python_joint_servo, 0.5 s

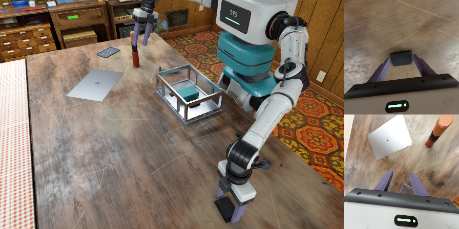R joints 91 62 -78 111 -98 91 118, 496 -298 997, 31 -1 -95, -89 -34 -29, 61. L joints 84 48 -118 30 -63 71 154, 530 577 787, 0 -1 -100, 8 100 -1, 84. Torso joints 346. Base. Camera 871 855 1522, -34 -68 -65, -90 44 0
right.servo_j([1.594, 1.089, -1.357, 1.942, -1.715, 1.580, 2.062])
right.gripper.move(0.061)
left.servo_j([1.464, 0.830, -2.060, 0.522, -1.092, 1.234, 2.682])
left.gripper.move(0.084)
torso.move(0.346)
base.move(0.000, 0.000, 0.000)

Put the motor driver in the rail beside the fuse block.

left.servo_j([1.432, 0.813, -2.050, 0.488, -1.080, 1.221, 2.665])
left.gripper.move(0.044)
